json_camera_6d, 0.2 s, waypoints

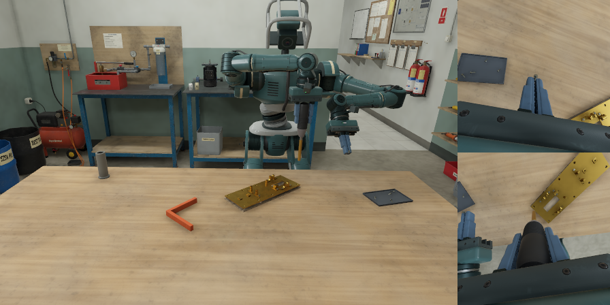R 277 -122 1132, 0 93 36, -100 2 -5, 37. L 448 -6 1146, 6 93 -37, -99 2 -10, 2. Base. Camera 1347, 0 -93 -37
{"right": {"position": [0.277, -0.122, 1.132], "rotation": [0.057, 0.357, -0.932, -0.998, 0.020, -0.053], "gripper": 0.037}, "left": {"position": [0.448, -0.006, 1.146], "rotation": [0.087, -0.378, -0.922, -0.994, 0.024, -0.103], "gripper": 0.002}, "base": [0.000, 0.000, 0.000]}

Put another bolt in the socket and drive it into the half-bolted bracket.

{"right": {"position": [0.277, -0.124, 1.132], "rotation": [0.057, 0.364, -0.930, -0.998, 0.021, -0.053], "gripper": 0.027}, "left": {"position": [0.412, -0.003, 1.157], "rotation": [-0.203, -0.537, -0.819, -0.932, -0.149, 0.329], "gripper": 0.001}, "base": [0.000, 0.000, 0.000]}
